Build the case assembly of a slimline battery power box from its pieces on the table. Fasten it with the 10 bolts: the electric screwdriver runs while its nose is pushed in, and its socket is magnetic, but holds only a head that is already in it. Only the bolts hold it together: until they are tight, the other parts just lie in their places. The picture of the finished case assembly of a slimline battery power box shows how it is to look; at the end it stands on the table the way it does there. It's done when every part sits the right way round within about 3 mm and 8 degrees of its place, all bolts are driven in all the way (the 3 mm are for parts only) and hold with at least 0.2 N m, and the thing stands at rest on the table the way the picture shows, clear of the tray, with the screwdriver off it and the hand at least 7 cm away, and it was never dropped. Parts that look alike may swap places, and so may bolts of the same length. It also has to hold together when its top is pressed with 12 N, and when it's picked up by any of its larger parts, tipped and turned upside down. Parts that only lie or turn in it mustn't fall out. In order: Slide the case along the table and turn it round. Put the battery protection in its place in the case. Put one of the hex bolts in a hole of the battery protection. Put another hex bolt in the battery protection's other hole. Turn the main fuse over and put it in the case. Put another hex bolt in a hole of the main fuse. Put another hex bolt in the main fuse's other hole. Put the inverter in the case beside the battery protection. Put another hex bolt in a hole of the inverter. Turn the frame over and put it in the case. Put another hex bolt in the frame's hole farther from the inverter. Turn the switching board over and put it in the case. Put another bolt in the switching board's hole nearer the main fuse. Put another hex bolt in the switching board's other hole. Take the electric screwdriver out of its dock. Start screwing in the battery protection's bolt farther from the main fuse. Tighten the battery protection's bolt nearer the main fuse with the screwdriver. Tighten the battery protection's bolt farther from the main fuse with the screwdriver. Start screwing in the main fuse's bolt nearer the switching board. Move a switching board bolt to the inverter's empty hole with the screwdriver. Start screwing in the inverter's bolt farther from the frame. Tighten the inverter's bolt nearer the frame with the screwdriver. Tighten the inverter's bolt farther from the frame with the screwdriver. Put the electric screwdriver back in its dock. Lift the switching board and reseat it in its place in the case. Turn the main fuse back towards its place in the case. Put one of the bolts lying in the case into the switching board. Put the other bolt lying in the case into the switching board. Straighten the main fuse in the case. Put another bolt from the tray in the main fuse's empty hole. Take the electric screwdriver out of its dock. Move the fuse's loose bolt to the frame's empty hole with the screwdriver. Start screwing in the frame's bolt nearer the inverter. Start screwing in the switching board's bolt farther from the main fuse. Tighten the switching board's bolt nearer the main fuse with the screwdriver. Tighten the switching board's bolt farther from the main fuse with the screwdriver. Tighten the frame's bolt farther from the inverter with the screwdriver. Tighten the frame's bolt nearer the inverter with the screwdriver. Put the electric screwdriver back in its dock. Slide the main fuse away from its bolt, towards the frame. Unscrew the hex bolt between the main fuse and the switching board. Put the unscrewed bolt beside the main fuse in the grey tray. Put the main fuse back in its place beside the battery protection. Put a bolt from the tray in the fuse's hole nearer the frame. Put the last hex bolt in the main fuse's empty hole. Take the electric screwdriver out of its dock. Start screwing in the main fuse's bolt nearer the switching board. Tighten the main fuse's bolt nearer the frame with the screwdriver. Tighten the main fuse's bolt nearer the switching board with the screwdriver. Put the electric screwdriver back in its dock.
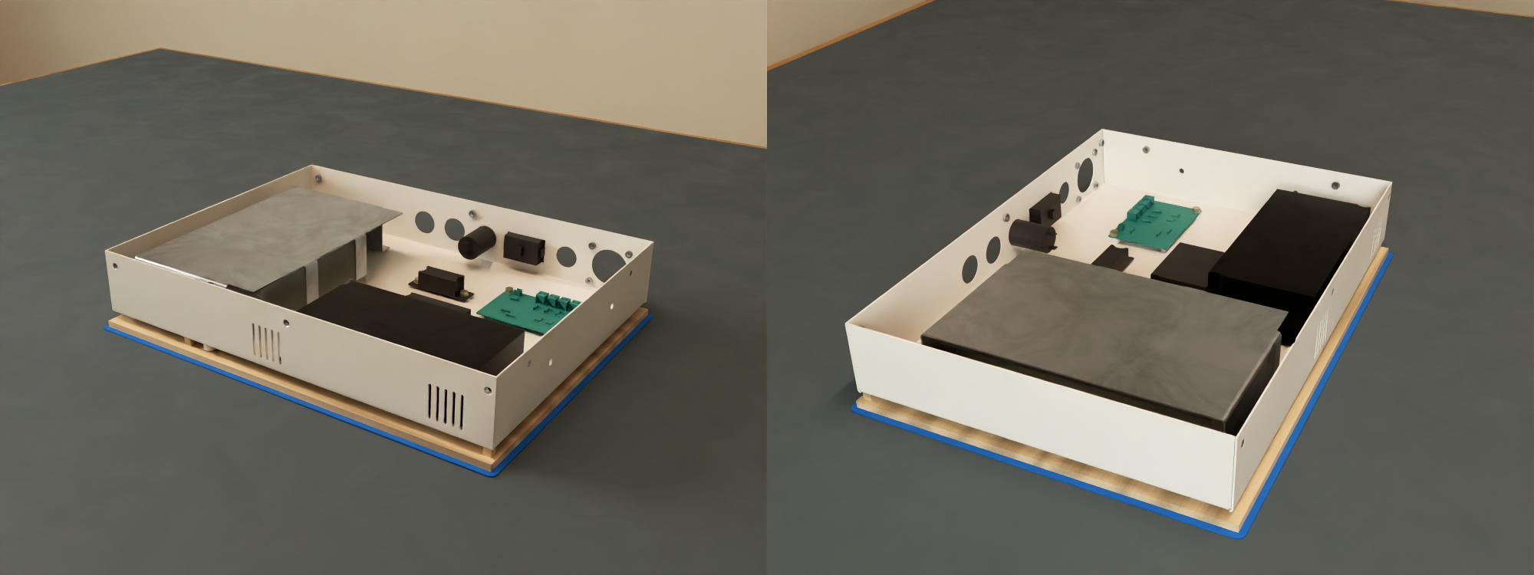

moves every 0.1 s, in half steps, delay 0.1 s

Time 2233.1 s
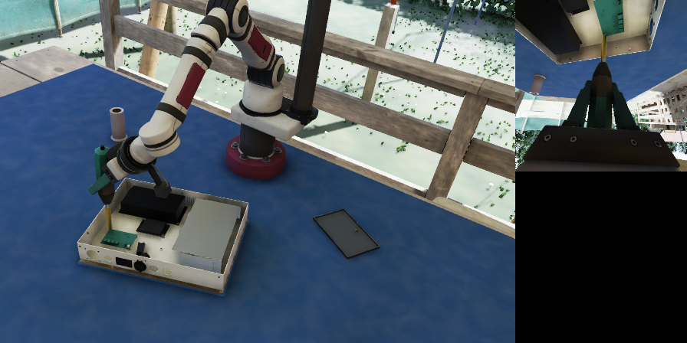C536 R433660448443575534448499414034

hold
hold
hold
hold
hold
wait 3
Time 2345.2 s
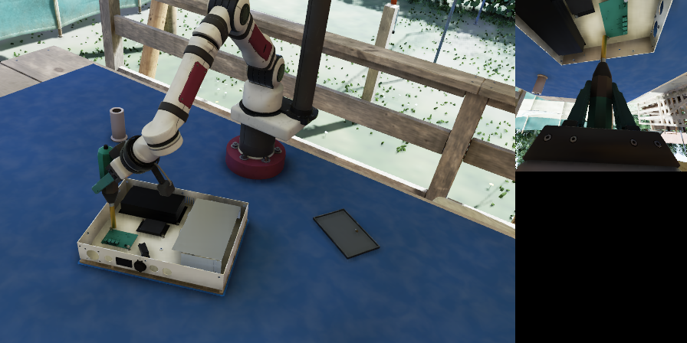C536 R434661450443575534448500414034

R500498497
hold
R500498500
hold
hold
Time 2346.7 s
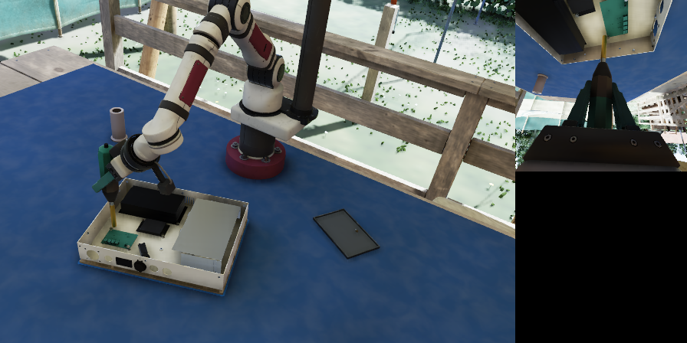C536 R434660450443575534448500414034

hold
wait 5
R500492497
R497478493
R496472492
R494476491
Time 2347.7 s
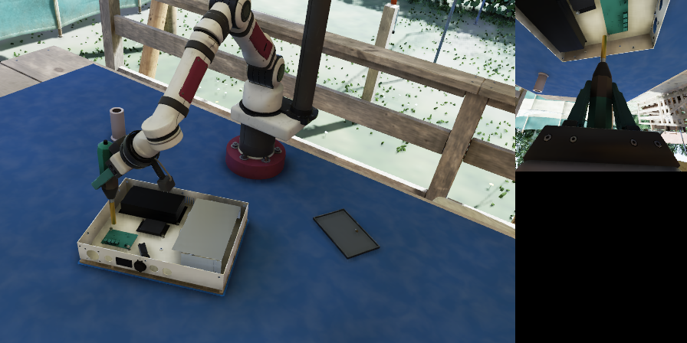C536 R434657449444575534448500414034

R494484491
hold
hold
hold
hold
hold
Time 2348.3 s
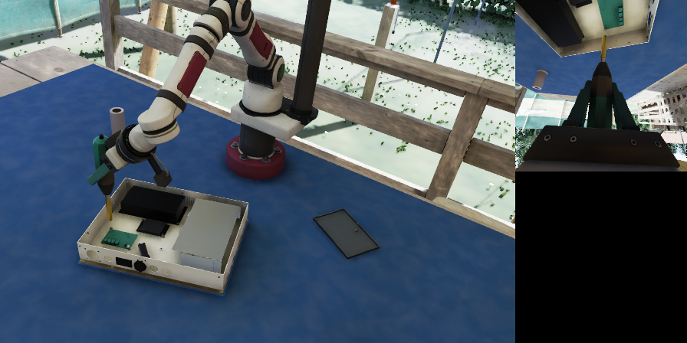C536 R433654448443575534448500414034

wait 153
R500504500
R500514497
R500522497
R500524497
R500518500
R500506500
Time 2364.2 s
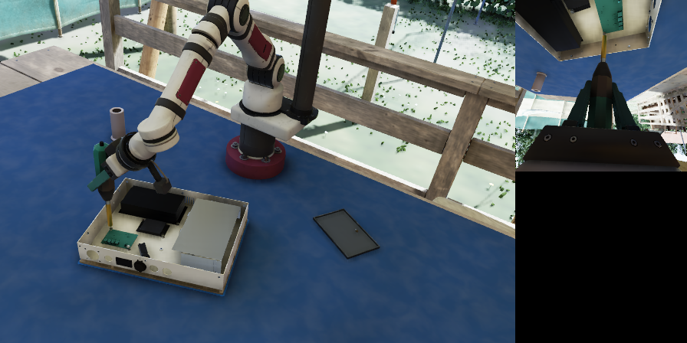C536 R433658448443575535448500415034

hold
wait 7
R502498501
hold
hold
hold
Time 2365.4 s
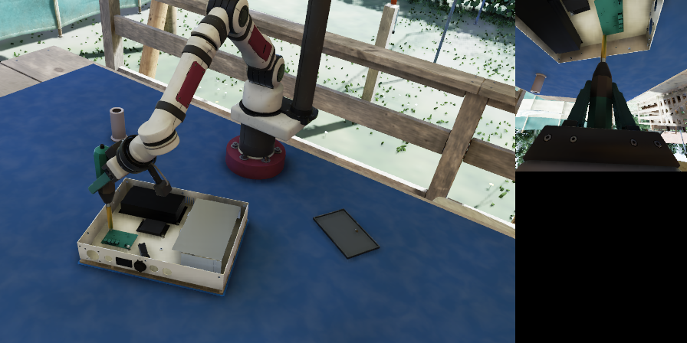C536 R433659448443575534448500414034

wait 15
R499498502
hold
hold
hold
hold
hold
hold
hold
hold
hold
hold
R500500500
R500504500
R499508502
R499508502
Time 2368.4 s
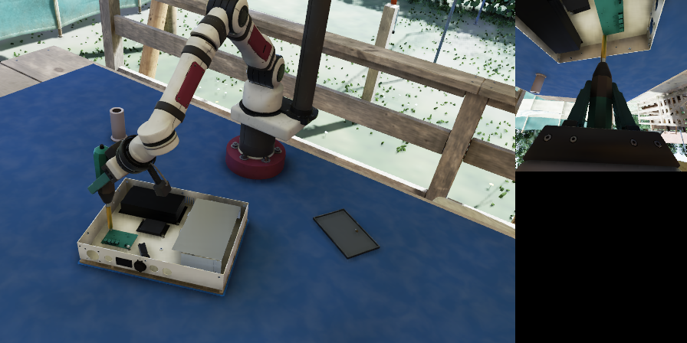C536 R433660448443575534448500414034

hold
R500502500
R500498500502500501500
hold
hold
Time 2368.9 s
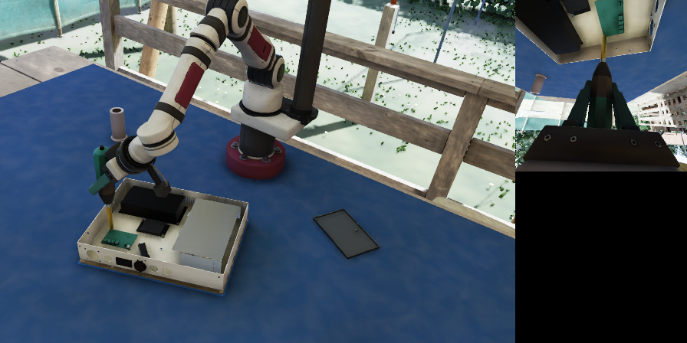C536 R433660448444575534448501414034

hold
hold
hold
hold
hold
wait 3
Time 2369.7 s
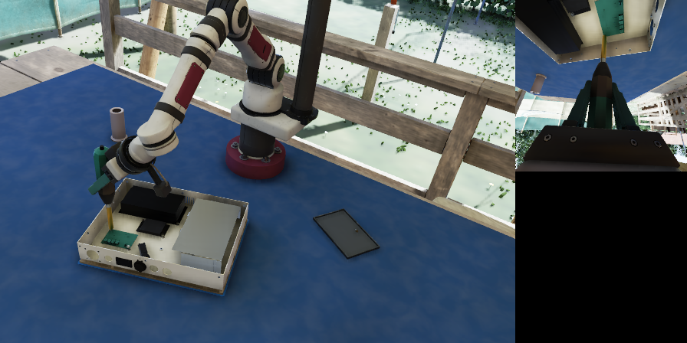C536 R433660448444575534448501414034

hold
hold
hold
hold
hold
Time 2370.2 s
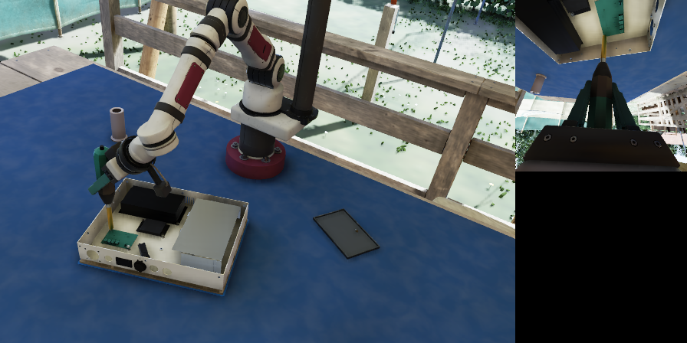C536 R433660448444575534448501414034

hold
hold
hold
hold
hold
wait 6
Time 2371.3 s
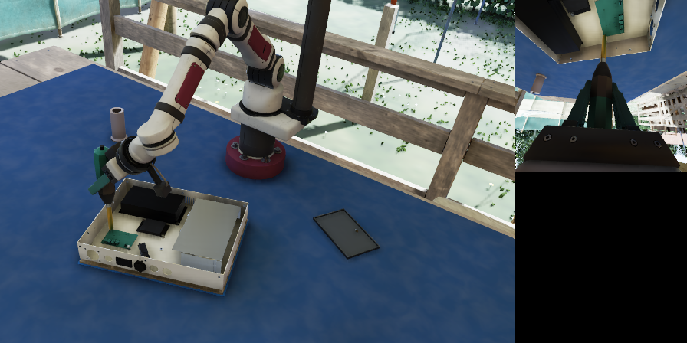C536 R433660448444575534448501414034

hold
hold
hold
hold
hold
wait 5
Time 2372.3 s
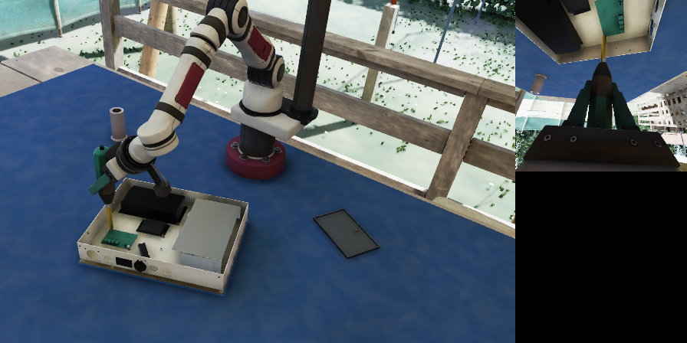C536 R433660448444575534448501414034

hold
hold
hold
hold
hold
hold
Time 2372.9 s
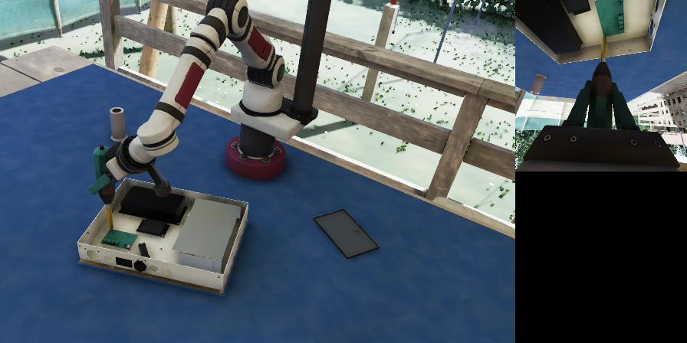C536 R433660448444575534448501414034

hold
hold
hold
hold
hold
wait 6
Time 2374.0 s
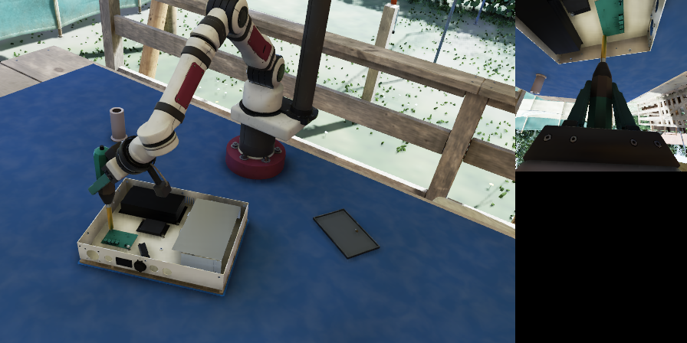C536 R433660448444575534448501414034

hold
hold
hold
hold
hold
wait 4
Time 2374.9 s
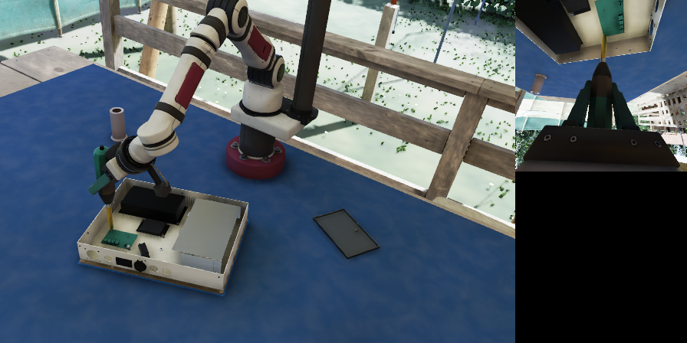C536 R433660448444575534448501414034

hold
hold
hold
hold
hold
hold
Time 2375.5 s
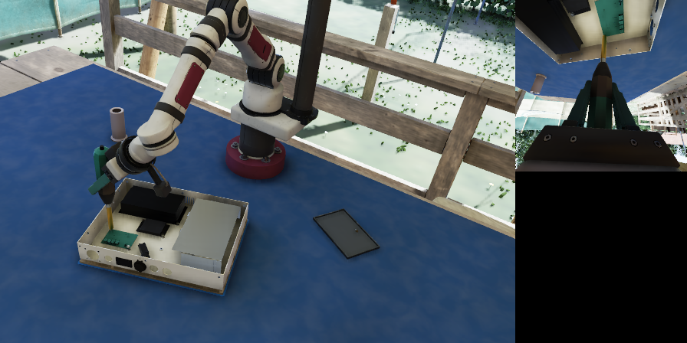C536 R433660448444575534448501414034

hold
hold
hold
hold
hold
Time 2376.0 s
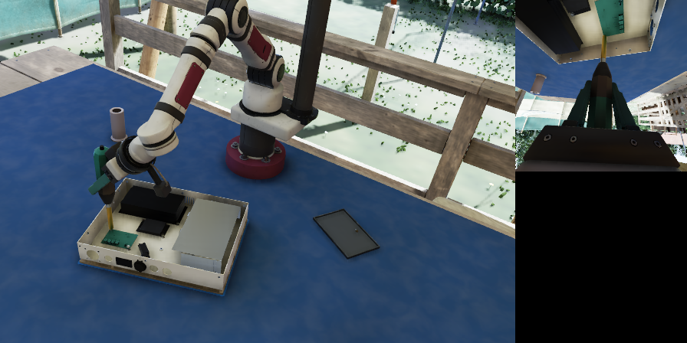C536 R433660448444575534448501414034

hold
hold
hold
hold
hold
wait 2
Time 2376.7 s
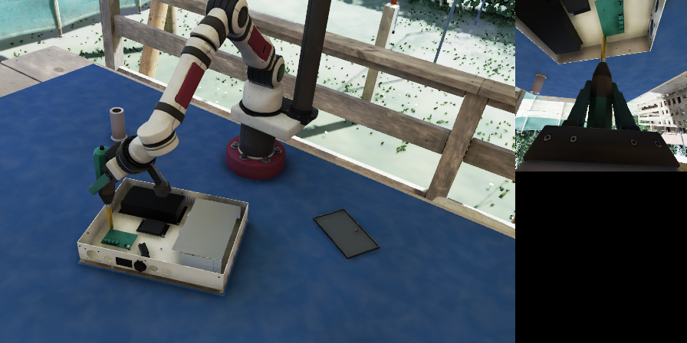C536 R433660448444575534448501414034

hold
hold
hold
hold
hold
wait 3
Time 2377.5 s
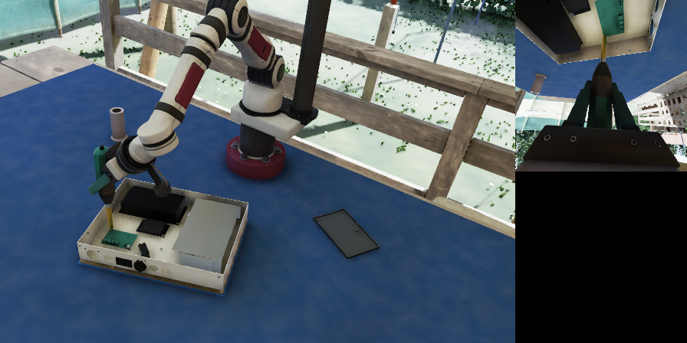C536 R433660448444575534448501414034

hold
hold
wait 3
R499498502
R499496502
R500494500
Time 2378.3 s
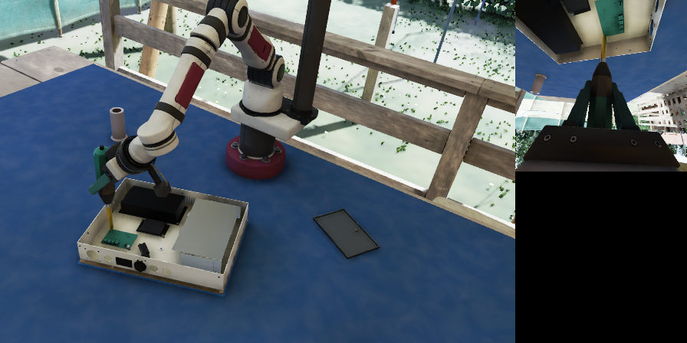C536 R433660448444575534448500414034

hold
R500500500
R500502500
R500504500
R500508500
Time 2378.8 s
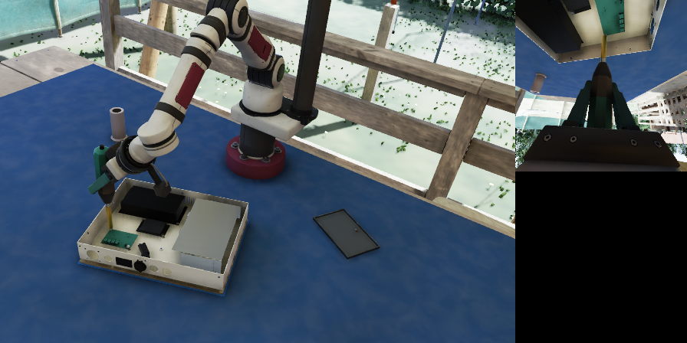C536 R433660448443575535448501414034

R500508500
hold
hold
hold
R499500502
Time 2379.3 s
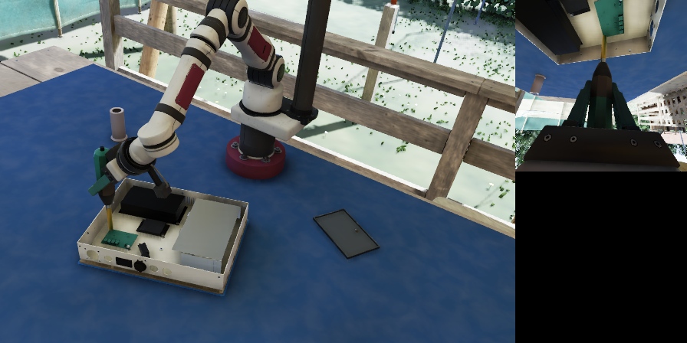C536 R433661448444575534448500414034

R499496502
hold
hold
hold
hold
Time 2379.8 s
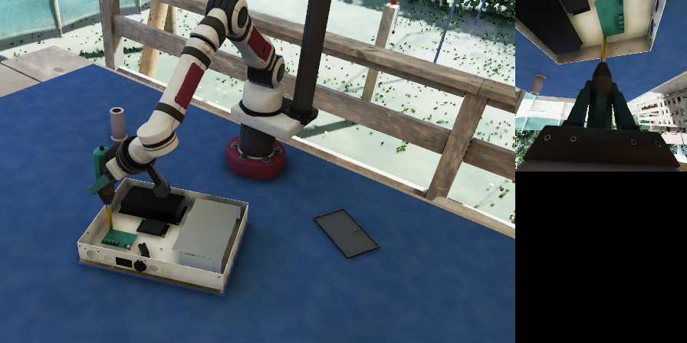C536 R433660448444575534448500414034

hold
hold
hold
hold
hold
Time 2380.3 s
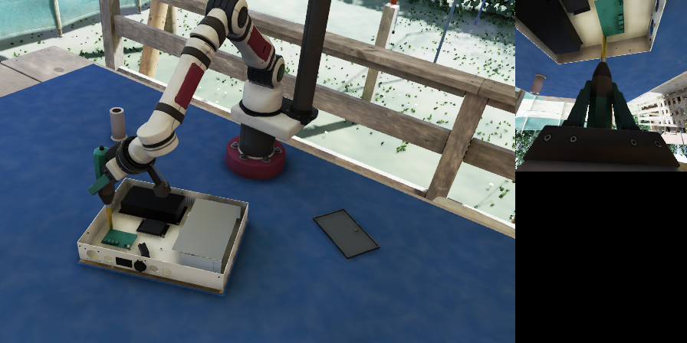C536 R433660448444575534448500414034

hold
hold
hold
hold
hold
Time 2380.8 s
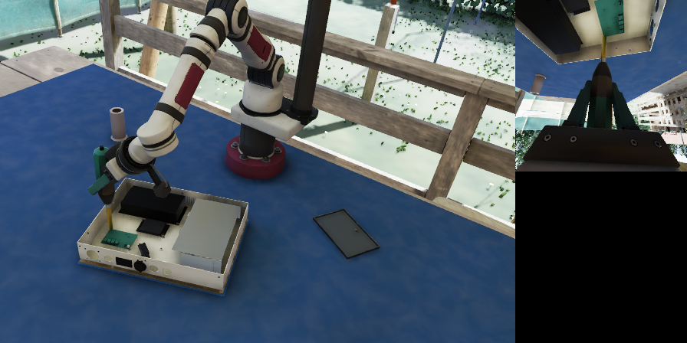C536 R433660448444575534448500414034

hold
hold
hold
hold
hold
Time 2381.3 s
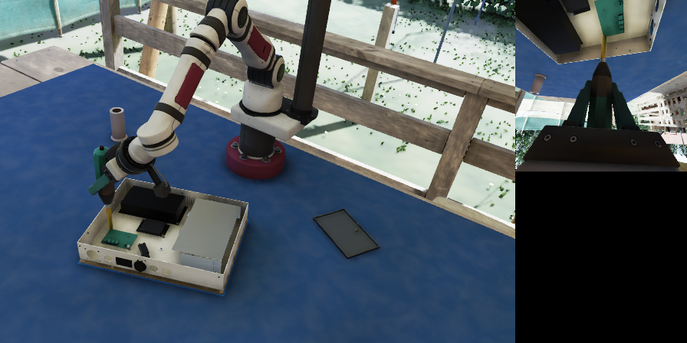C536 R433660448444575534448500414034

hold
hold
hold
hold
hold
hold
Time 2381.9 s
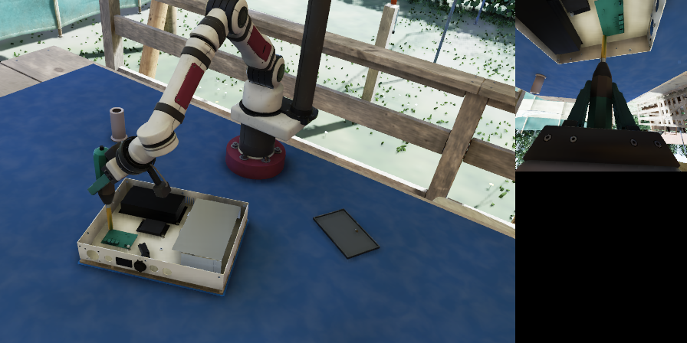C536 R433660448444575534448500414034

hold
hold
hold
hold
hold
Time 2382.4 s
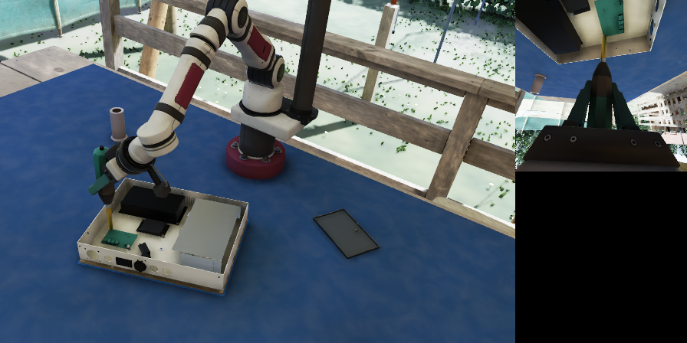C536 R433660448444575534448500414034

hold
hold
hold
hold
hold
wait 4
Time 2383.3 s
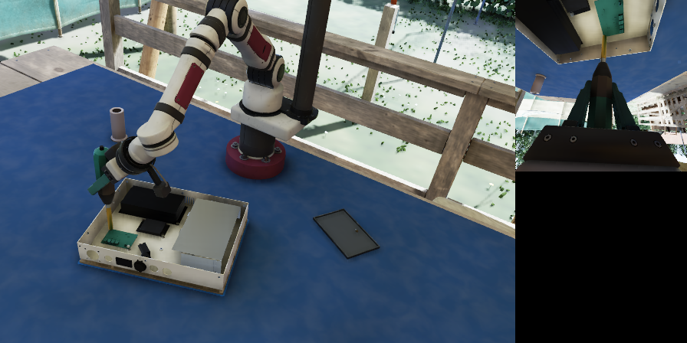C536 R433660448444575534448500414034

hold
hold
hold
hold
hold
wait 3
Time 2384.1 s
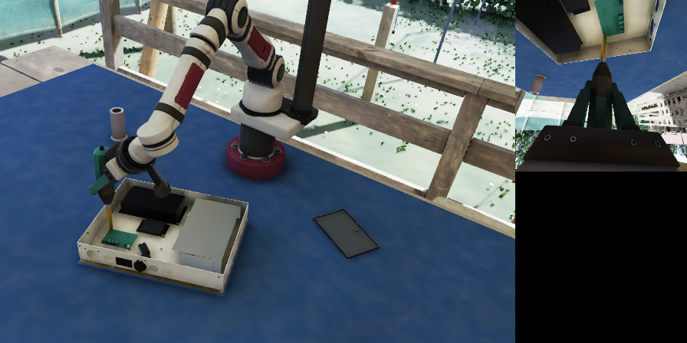C536 R433660448444575534448500414034

hold
hold
hold
hold
hold
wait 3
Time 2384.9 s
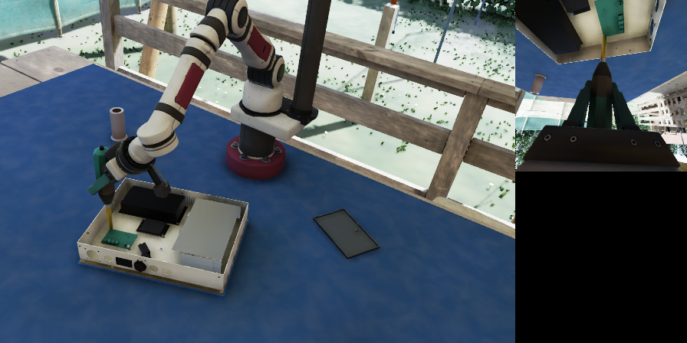C536 R433660448444575534448500414034

hold
hold
hold
hold
hold
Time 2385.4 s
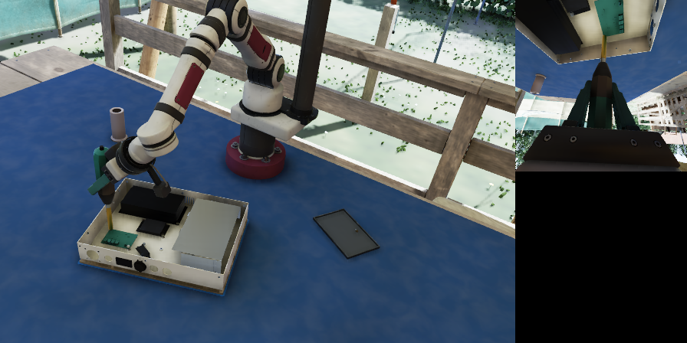C536 R433660448444575534448500414034

hold
hold
hold
hold
hold
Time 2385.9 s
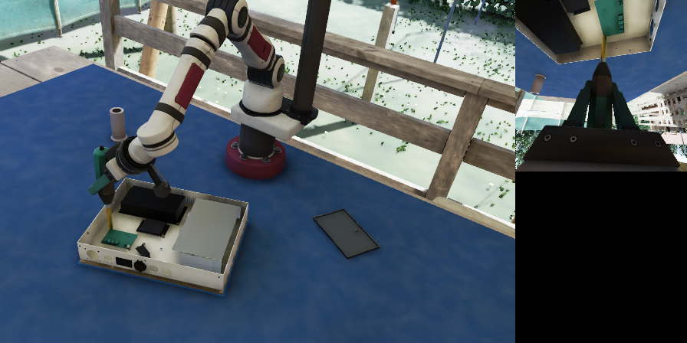C536 R433660448444575534448500414034

hold
hold
hold
hold
hold
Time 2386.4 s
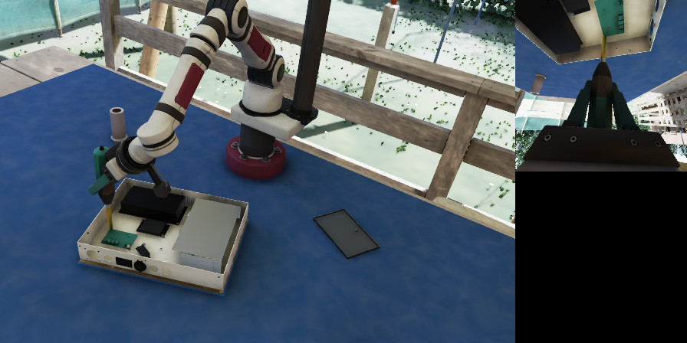C536 R433660448444575534448500414034

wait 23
R500502500
R500506500
R499506502
R499508502
R499508502
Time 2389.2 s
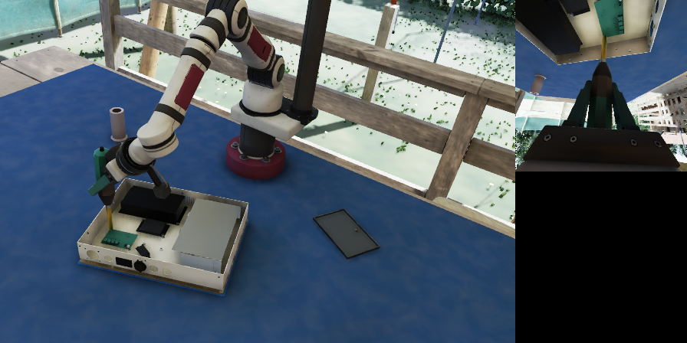C536 R433661448444575534448500414034

hold
hold
hold
R500506503
hold
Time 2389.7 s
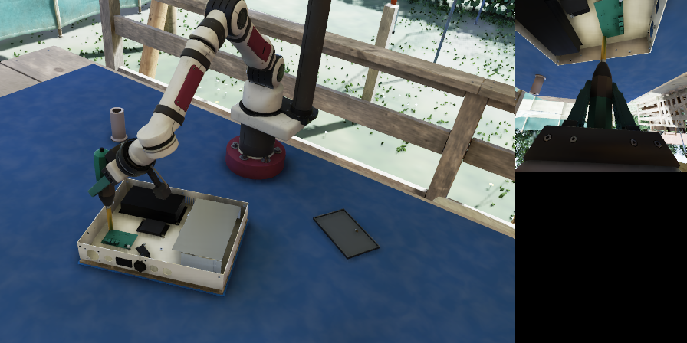C536 R433661448444575534448501414034

R500500503
R499494502
R499494502
hold
hold
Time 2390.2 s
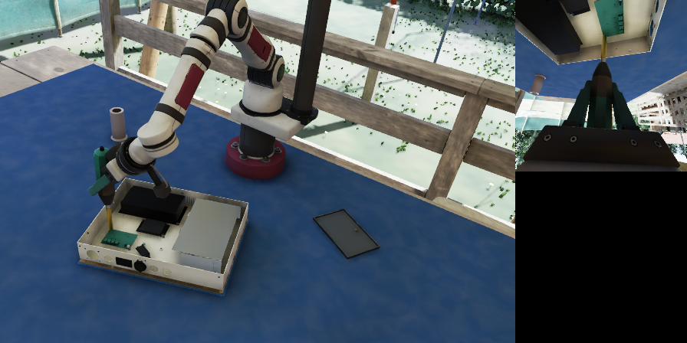C536 R433661448444575534448500414034

hold
hold
hold
hold
hold
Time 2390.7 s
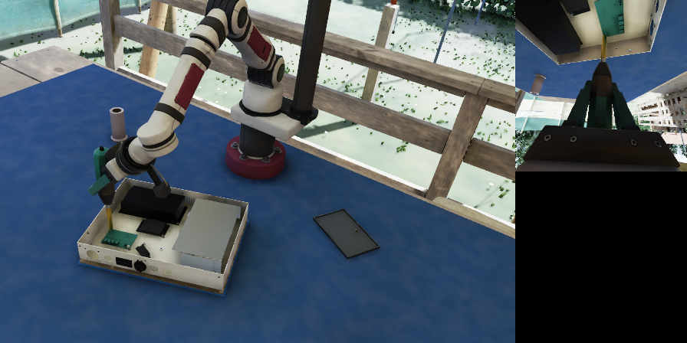C536 R433661448444575534448500414034

hold
hold
hold
hold
hold
hold
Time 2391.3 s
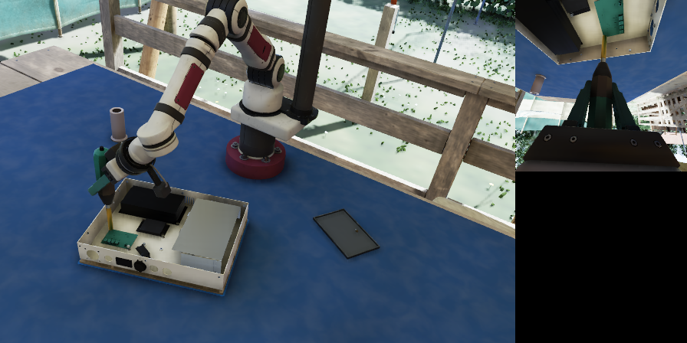C536 R433661448444575534448500414034

hold
hold
hold
hold
hold
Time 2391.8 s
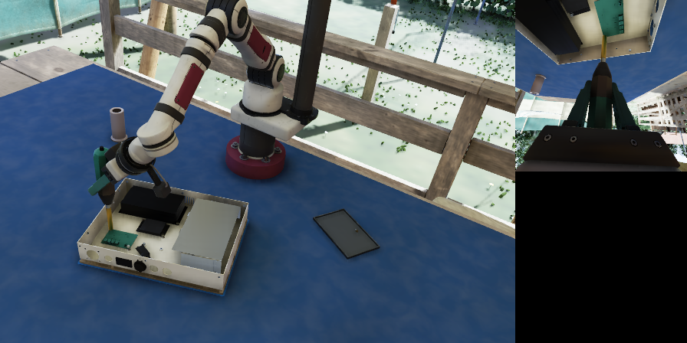C536 R433661448444575534448500414034

hold
hold
hold
hold
hold
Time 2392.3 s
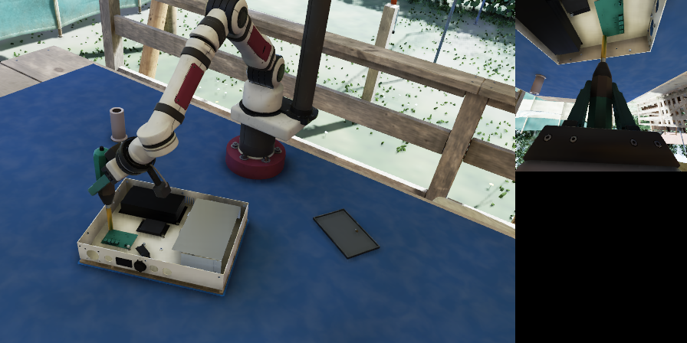C536 R433661448444575534448500414034

hold
hold
hold
hold
hold
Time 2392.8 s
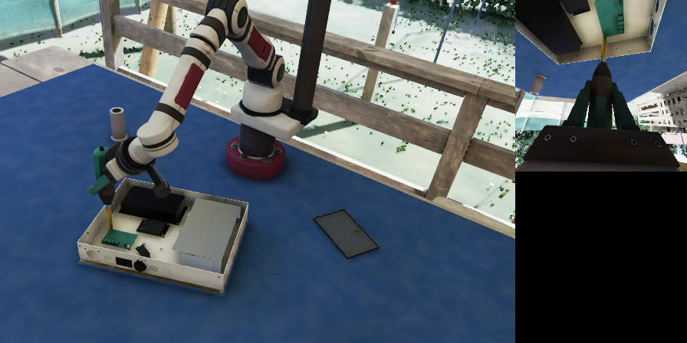C536 R433661448444575534448500414034

hold
hold
hold
hold
hold
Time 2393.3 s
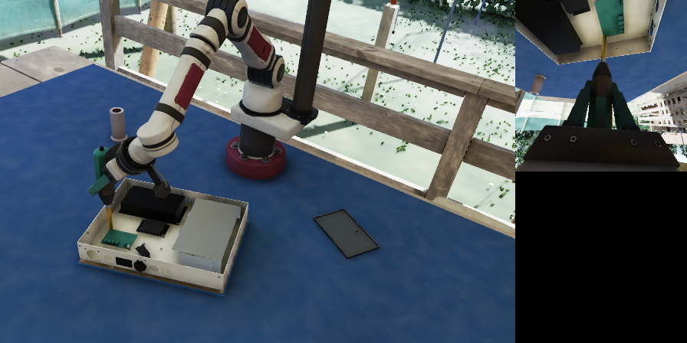C536 R433661448444575534448500414034

hold
hold
hold
hold
hold
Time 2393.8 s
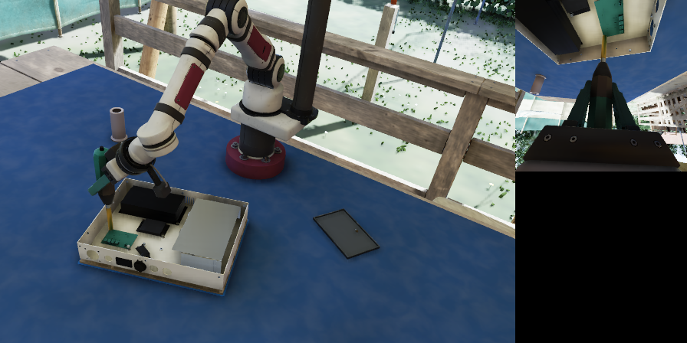C536 R433661448444575534448500414034

hold
hold
hold
hold
hold
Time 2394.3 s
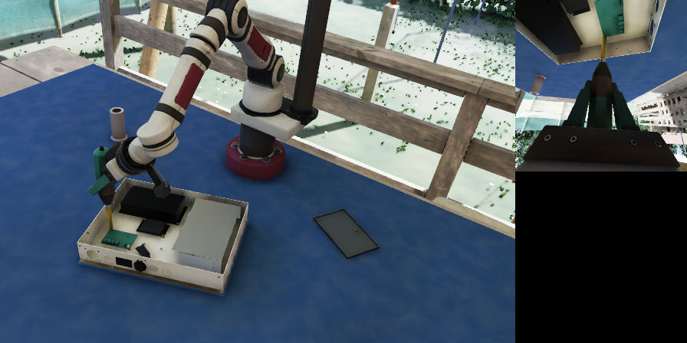C536 R433661448444575534448500414034

hold
hold
hold
hold
hold
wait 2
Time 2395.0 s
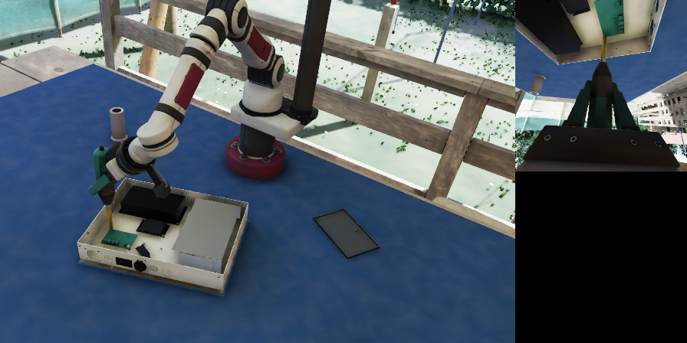C536 R433661448444575534448500414034

hold
hold
hold
hold
hold
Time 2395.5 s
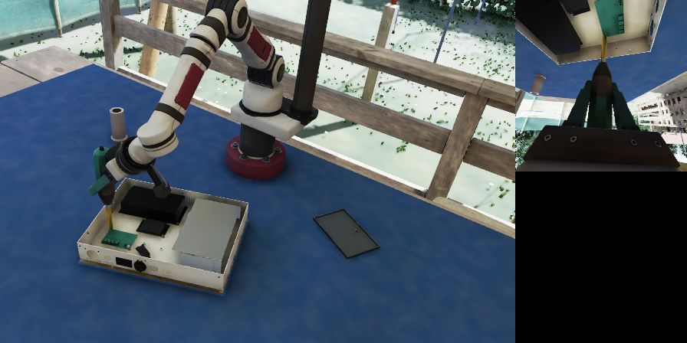C536 R433661448444575534448500414034

hold
hold
hold
hold
hold
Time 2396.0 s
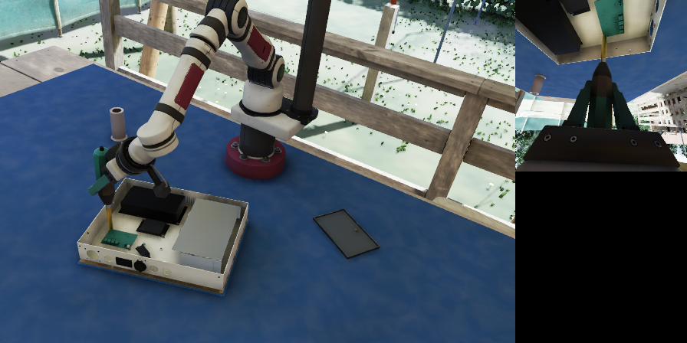C536 R433661448444575534448500414034

hold
hold
hold
hold
hold
